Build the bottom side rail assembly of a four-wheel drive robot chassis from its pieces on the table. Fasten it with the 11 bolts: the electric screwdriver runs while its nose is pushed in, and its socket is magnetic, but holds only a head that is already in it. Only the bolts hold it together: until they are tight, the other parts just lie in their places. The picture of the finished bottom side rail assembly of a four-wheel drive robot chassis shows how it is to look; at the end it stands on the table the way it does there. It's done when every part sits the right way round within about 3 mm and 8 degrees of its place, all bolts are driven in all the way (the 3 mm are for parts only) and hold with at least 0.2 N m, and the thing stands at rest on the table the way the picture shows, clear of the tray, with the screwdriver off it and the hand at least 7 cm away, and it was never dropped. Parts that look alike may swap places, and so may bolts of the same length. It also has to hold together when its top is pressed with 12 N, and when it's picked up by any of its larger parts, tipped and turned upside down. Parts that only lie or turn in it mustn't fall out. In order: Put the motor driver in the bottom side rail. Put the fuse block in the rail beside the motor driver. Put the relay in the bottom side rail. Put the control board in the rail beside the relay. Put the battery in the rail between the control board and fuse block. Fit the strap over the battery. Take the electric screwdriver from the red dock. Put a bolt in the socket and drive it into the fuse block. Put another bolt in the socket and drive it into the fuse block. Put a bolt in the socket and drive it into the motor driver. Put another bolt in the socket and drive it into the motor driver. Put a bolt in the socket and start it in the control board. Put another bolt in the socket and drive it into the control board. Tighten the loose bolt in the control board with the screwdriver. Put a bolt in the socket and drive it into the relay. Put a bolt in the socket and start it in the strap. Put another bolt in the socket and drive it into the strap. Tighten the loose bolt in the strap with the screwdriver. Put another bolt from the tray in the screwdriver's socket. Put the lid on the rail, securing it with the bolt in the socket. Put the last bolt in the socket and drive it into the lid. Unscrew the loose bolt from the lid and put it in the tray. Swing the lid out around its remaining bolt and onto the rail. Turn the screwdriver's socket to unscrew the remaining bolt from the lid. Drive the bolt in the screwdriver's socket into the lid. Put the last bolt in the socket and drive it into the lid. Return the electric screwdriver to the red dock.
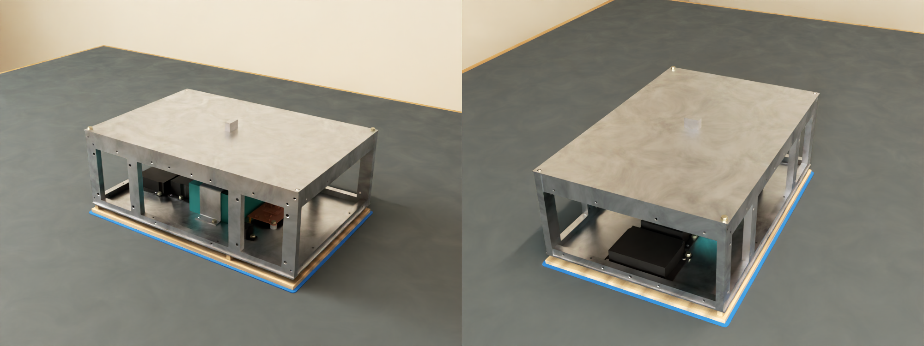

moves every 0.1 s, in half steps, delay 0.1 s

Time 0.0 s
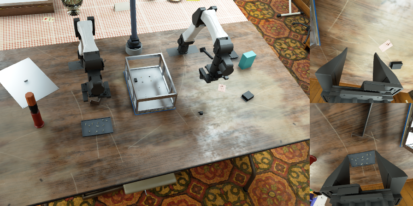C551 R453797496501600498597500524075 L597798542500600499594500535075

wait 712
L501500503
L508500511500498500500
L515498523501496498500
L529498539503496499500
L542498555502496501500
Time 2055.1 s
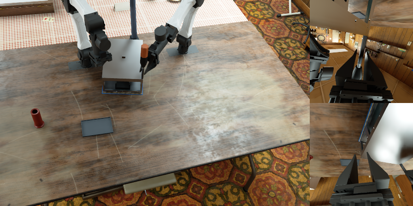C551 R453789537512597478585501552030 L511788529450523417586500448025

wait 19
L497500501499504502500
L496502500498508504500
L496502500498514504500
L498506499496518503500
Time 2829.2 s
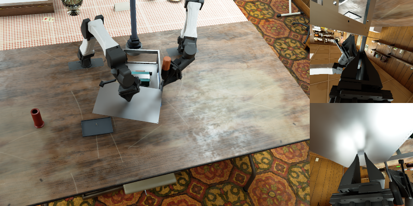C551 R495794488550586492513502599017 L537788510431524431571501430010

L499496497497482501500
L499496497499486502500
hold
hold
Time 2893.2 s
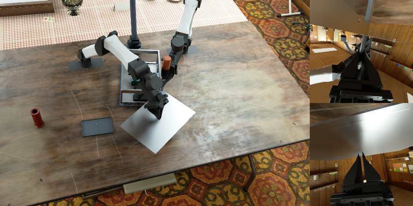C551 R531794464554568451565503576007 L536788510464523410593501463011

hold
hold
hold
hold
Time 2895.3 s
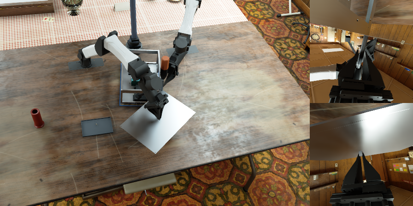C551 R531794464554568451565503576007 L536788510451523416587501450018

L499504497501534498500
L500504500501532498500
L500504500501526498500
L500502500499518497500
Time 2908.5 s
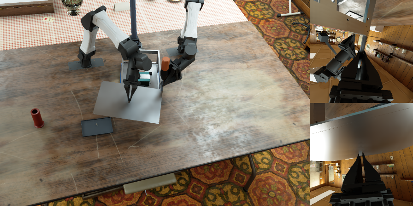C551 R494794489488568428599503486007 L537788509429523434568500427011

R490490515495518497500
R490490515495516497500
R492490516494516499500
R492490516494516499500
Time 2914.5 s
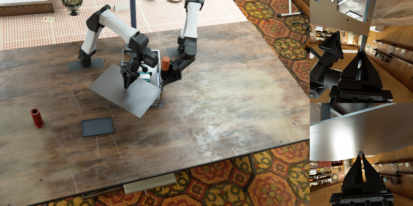C551 R489794507459568440584503446007 L537788509429523434568500427011

hold
hold
hold
hold
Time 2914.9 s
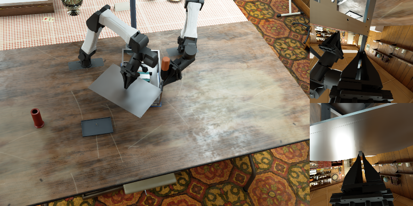C551 R489794507459568440584503446007 L537788509429523434568500427011

hold
hold
hold
hold
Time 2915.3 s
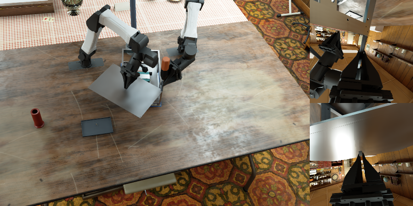C551 R489794507459568440584503446007 L537788509429523434568500427011

R499496497496500498500
R500502500499500497500
R502502501
R503500499
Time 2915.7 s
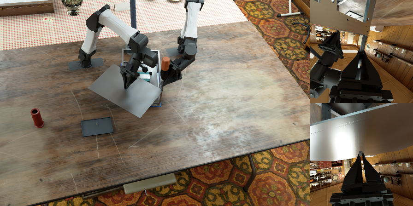C551 R489794508459569440584503446007 L537788509429523434568500427011

hold
R501500498500500500515
hold
hold
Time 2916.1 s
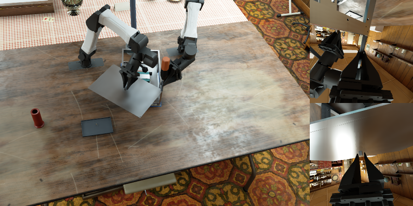C551 R489794507459569440584503446022 L537788509429523434568500427011

hold
hold
hold
hold
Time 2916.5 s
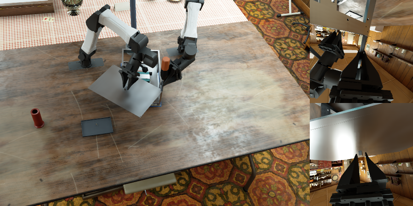C551 R489794507459569440584503446022 L537788509429523434568500427011

hold
hold
hold
hold
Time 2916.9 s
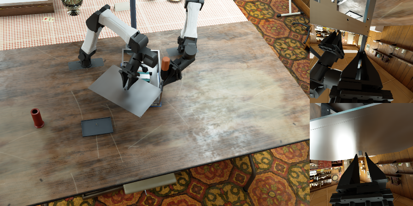C551 R489794507459569440584503446022 L537788509429523434568500427011

hold
hold
hold
hold
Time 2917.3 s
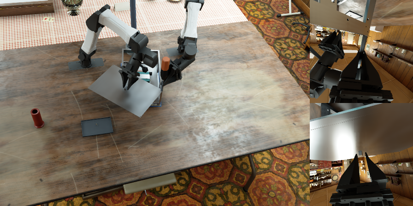C551 R489794507459569440584503446022 L537788509429523434568500427011

hold
hold
hold
hold
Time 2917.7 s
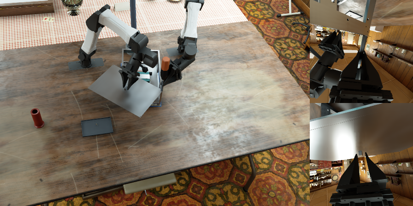C551 R489794507459569440584503446022 L537788509429523434568500427011

hold
hold
hold
hold
hold
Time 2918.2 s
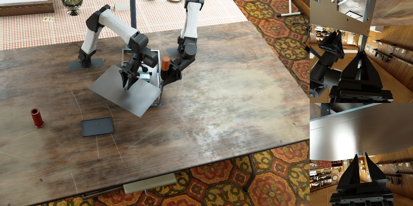C551 R489794507459569440584503446022 L537788509429523434568500427011

hold
hold
hold
hold
hold
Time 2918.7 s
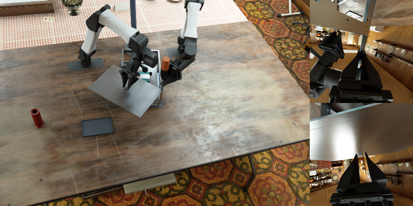C551 R489794507459569440584503446022 L537788509429523434568500427011

hold
hold
hold
hold
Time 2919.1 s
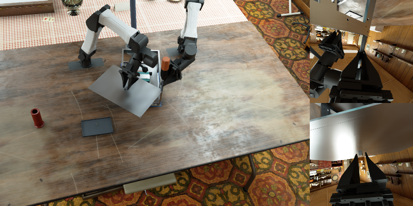C551 R489794507459569440584503446022 L537788509429523434568500427011

hold
hold
hold
hold
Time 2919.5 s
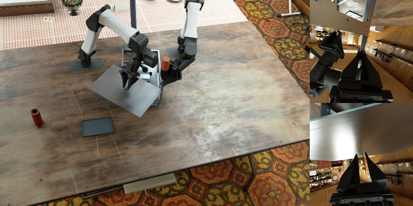C551 R489794507459569440584503446022 L537788509429523434568500427011

hold
hold
hold
hold
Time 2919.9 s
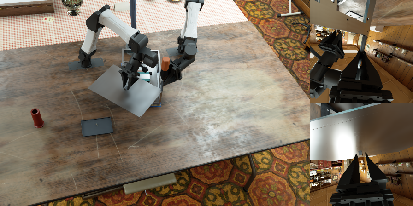C551 R489794507459569440584503446022 L537788509429523434568500427011

hold
R500498500
R500494500
R501486503500498500500
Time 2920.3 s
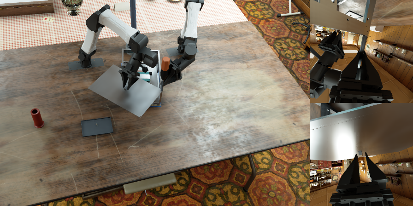C551 R490794507459569440584503446022 L537788509429523434568500427011

R501474507503494499500
R498464513504488500500
R496458521507482499500
R496460525512474499500
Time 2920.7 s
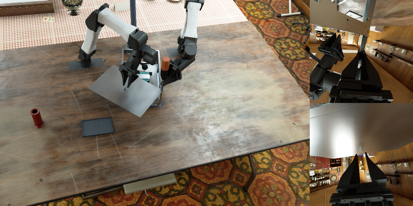C551 R489790508461569439586503449022 L537788509429523434568500427011

R496464525516468499500
R498468521518466500500
R501474516519464503500
R500480509519464503500
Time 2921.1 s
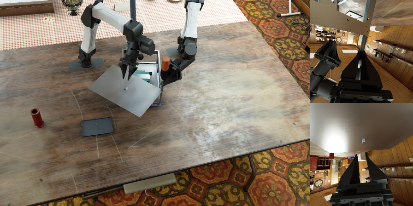C551 R489782513474575439594507467022 L537788509429523434568500427011

R498482504519462503500
R496484503517462502500
R496486500515462501500
R495488497514462503505
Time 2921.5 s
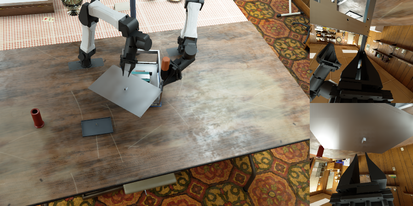C551 R488779514486582444599511492022 L537788509429523434568500427011

R494490495513462502500
R494492495513460502500
R495492493511460501500
R493496492508460502500
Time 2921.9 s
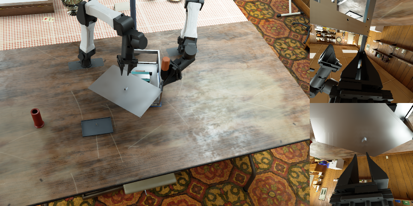C551 R487777513499586449598512518027 L537788509429523434568500427011

R494500490508460502500
R494504490508460502503
R494506490507458499500
R494510490505458498500
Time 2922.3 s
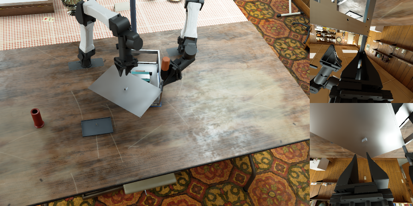C551 R485777511510589455589512544030 L537788509429523434568500427011

R496516491505460498500
R498522490505460498500
R507528490505460498500
R516534490506462496505
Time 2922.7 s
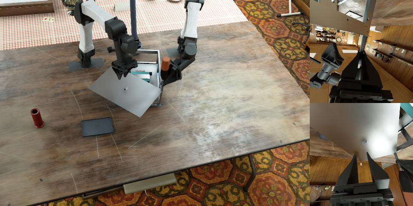C551 R484779510520590461576510564030 L537788509429523434568500427011

R523538489509468496500
R525538490509472496500
R525532495506482496497
R521522499504488497500
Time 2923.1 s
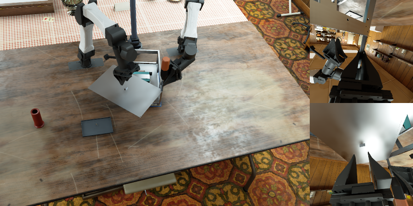C551 R488786507531591472558505581035 L537788509429523434568500427011

R512512499
R505506498
hold
hold
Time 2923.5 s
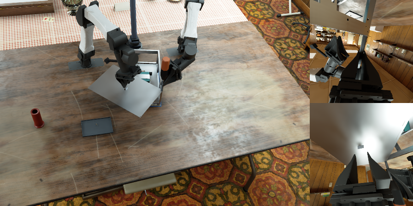C551 R490789507533591475555503584032 L537788509429523434568500427011

hold
hold
hold
hold
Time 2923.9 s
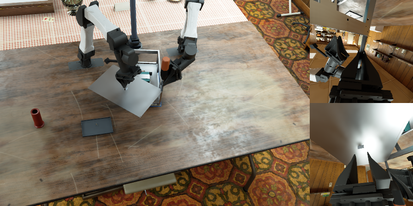C551 R490789506533591475554503584032 L537788509429523434568500427011

hold
hold
hold
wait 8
R502506501
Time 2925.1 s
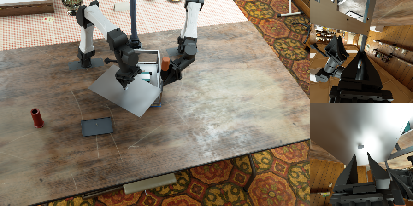C551 R490789506533591475554503584032 L537788509429523434568500427011

R502514501
R500518500500498500500
R502514501
R502512501
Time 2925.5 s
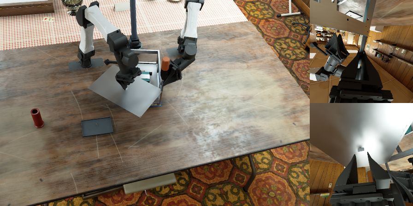C551 R490791506533591475554503584032 L537788509429523434568500427011

R501510503
R501510503
R502510501
R502510501
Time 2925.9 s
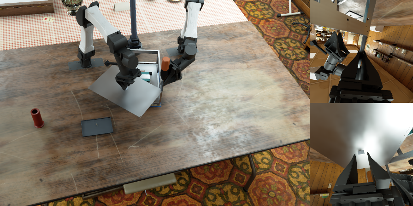C551 R490794507533591475554503584032 L537788509429523434568500427011

hold
hold
hold
R502498501500500500468
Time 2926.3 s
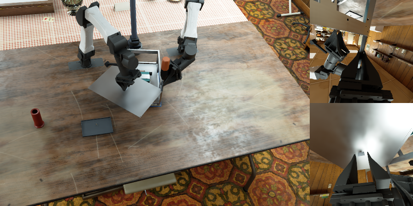C551 R490795507533591475554503584032 L537788509429523434568500427011

hold
hold
hold
hold
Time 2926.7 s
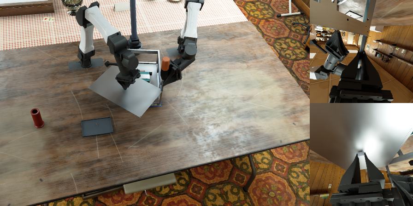C551 R490794507532591475554503584017 L537788509429523434568500427011

hold
hold
hold
hold
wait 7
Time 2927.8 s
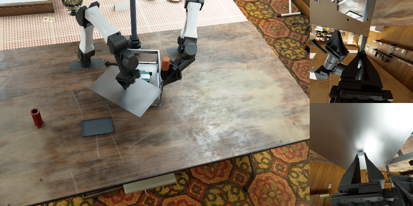C551 R490794507532591476554503584017 L537788509429523434568500427011

hold
hold
hold
hold
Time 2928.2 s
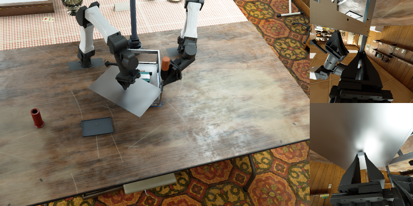C551 R490794507532591476554503584017 L537788509429523434568500427011

hold
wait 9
R504496497498498499500
R506492496497498496500
R506490496
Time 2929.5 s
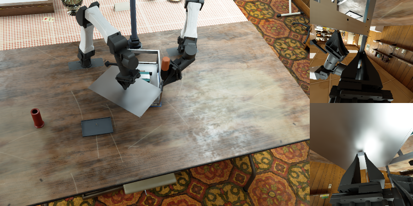C551 R490794507532591475554503584017 L537788509429523434568500427011

R506492496497500496500
hold
hold
hold
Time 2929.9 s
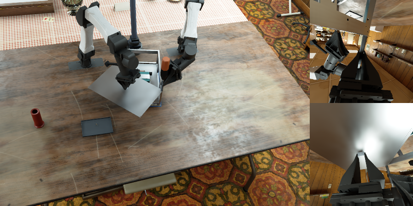C551 R490794507532591476554504584017 L537788509429523434568500427010

hold
hold
hold
hold
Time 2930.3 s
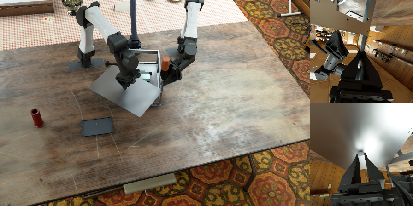C551 R490794507532591476554503584017 L537788509429523434568500427011

R506494501497504496500
R506494510497510496500
R506494514497514496500
R507494517497516496500
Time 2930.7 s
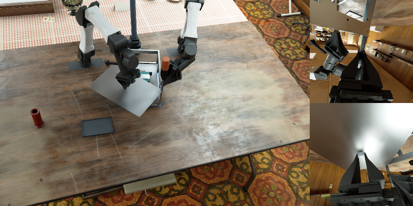C551 R490794508532591475556503583017 L537788509429523434568500427011

R507494517496516496500
R507494517496516496500
R507492517497516496500
R509492518497516496500
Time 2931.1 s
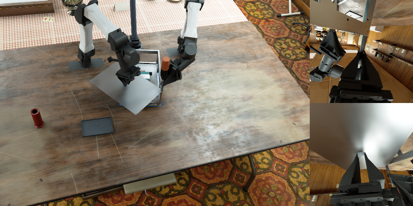C551 R490794513529591472564503577017 L537788509429523434568501427011

R509492518496516496500
R509494518496516496500
R509494518497516496500
R512494517497516496500
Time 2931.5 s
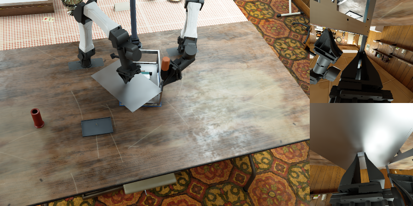C551 R490794517526591469572503570017 L537788509429523434568500427010

R512494517497516496500
R512494517497516496500
R512494517497516496500
R513494518496516496500
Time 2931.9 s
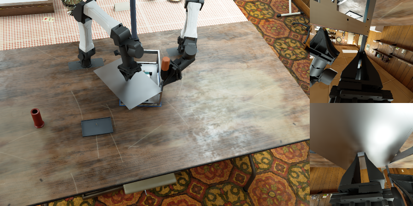C551 R491794522523592467578503562017 L537788509429523434568500427011

R513494518496516496500
R513494518497516496500
R516494517497516496500
R515492519497516496500
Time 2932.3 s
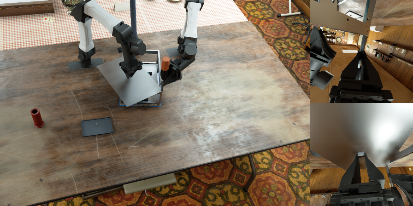C551 R493794526519591464584503554017 L537788509429523434568500427010

R516494517497516496500
R516494517497516496500
R517494515497516496500
R520494514497516496500
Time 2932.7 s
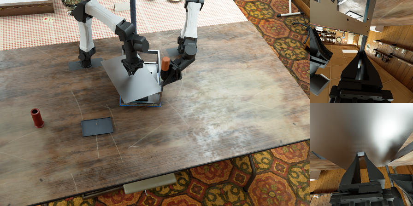C551 R495794530516591463589503545017 L537788509429523434568501427010

R520496514497516496500
R521496517497516496500
R519496516497516496500
R520496514497516496500
